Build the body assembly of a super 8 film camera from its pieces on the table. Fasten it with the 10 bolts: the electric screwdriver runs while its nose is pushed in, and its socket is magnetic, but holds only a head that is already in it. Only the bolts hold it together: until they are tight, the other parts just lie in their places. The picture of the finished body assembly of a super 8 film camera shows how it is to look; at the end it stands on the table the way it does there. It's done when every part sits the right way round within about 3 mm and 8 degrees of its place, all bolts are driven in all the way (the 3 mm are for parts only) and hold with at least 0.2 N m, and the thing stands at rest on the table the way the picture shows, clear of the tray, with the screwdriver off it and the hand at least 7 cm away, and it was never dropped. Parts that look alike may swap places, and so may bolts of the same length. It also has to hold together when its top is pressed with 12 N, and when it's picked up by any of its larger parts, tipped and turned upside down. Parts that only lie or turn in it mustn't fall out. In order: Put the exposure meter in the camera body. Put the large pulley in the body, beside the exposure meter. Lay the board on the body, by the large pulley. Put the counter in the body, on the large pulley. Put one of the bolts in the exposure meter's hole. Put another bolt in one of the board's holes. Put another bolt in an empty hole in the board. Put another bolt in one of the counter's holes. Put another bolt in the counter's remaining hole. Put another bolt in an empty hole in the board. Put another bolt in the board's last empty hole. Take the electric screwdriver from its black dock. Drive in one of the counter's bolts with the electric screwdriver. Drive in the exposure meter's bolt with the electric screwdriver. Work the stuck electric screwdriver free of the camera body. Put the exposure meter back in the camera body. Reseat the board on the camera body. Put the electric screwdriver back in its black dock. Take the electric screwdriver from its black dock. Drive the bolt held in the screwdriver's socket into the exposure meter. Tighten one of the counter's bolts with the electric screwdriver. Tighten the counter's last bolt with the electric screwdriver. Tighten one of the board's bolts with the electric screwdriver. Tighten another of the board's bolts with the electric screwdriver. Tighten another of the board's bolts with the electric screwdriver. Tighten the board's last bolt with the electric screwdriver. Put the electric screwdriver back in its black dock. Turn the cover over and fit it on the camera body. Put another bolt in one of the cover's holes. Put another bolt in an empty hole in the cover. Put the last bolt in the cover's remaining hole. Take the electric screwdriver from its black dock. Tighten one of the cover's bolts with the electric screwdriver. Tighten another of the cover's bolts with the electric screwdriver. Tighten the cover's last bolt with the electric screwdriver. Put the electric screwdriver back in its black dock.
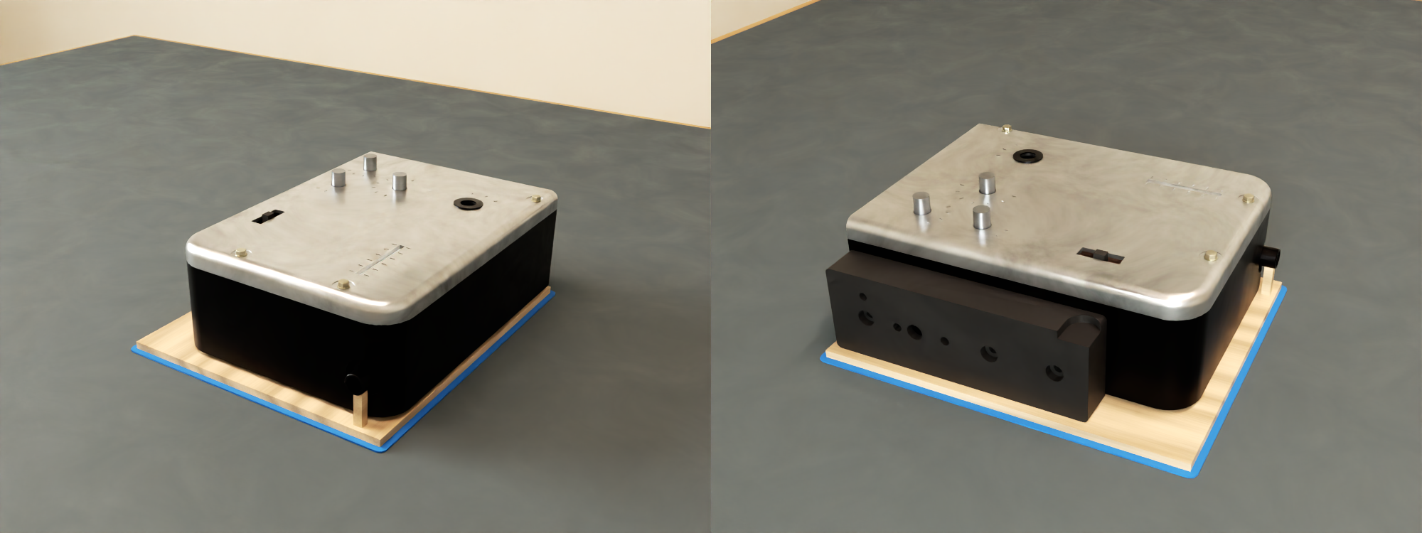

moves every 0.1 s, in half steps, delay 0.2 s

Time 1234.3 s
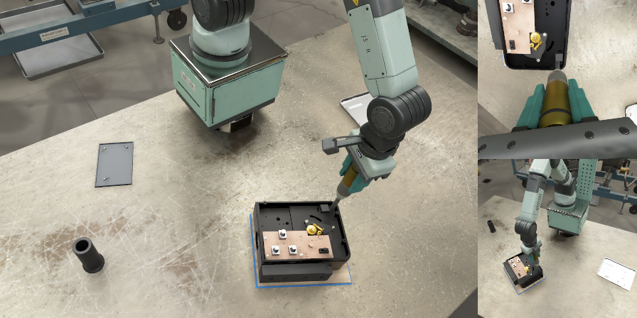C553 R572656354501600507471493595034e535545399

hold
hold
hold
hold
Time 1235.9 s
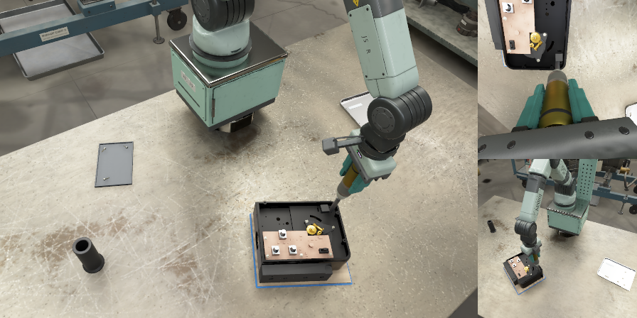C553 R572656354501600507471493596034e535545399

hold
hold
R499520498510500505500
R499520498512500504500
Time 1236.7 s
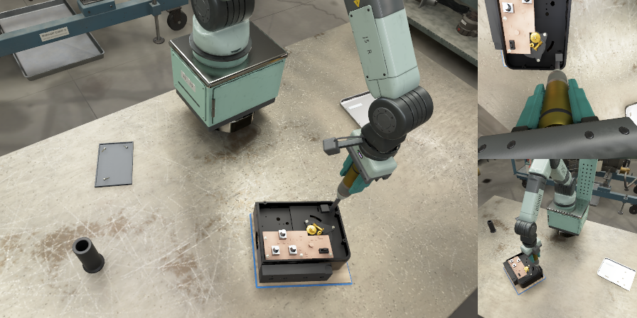C553 R572656354500600508471493595034e535545399

hold
R499522498
hold
R499522498515500505500
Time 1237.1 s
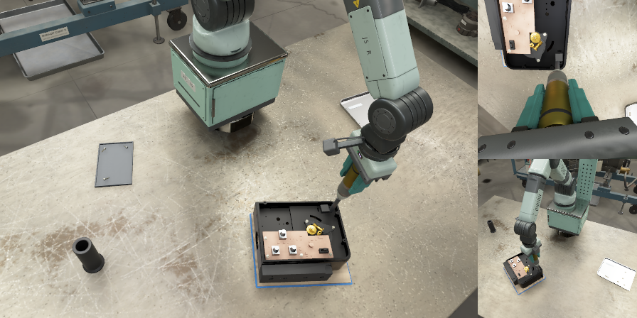C553 R572656354500600508471493595034e535545399

R499522498
hold
hold
hold
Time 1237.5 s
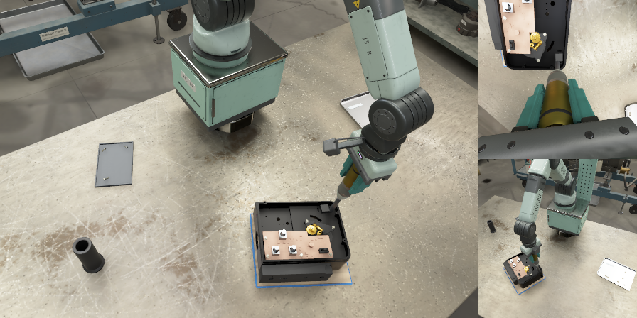C553 R572656354500600508471492595034e535545399

hold
hold
hold
hold
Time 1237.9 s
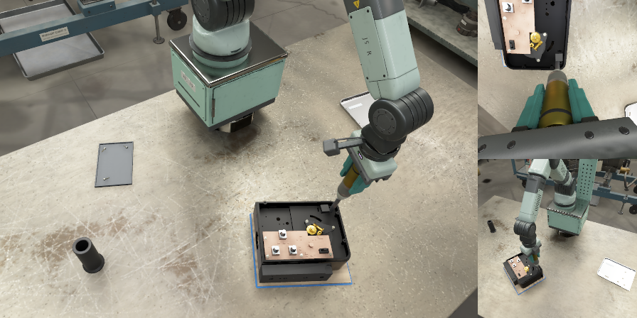C553 R572656354500600508471492595034e535545399

hold
hold
hold
hold
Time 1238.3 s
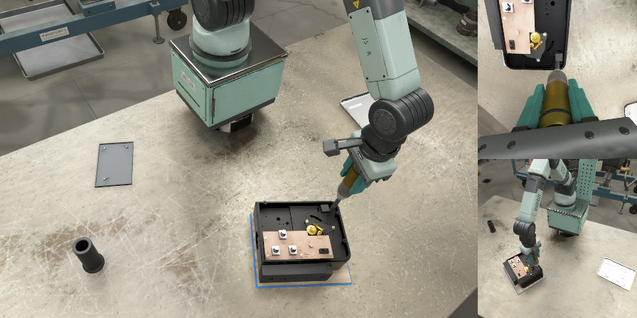C553 R572656353500600509471492595034e535545398

hold
hold
hold
hold
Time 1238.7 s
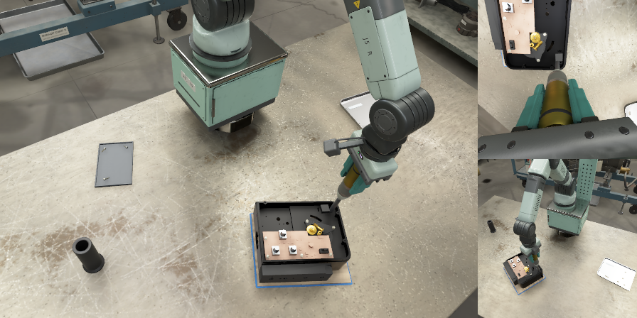C553 R572656353500600509471492595034e535545398

hold
hold
hold
hold
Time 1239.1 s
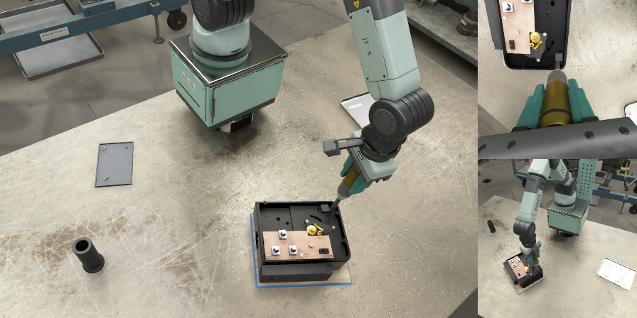C553 R572656353501600509471492595034e535545398

hold
hold
hold
hold
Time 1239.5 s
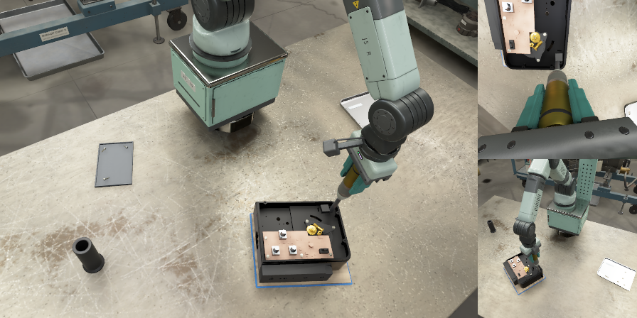C553 R572656353501600509471492595034e535545398

hold
hold
hold
hold
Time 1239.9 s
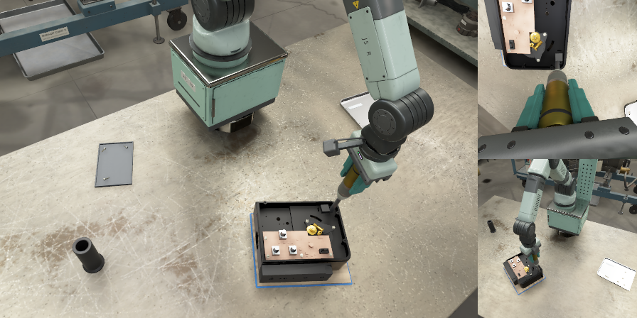C553 R572656353501600509471492595034e534545398

hold
hold
hold
hold
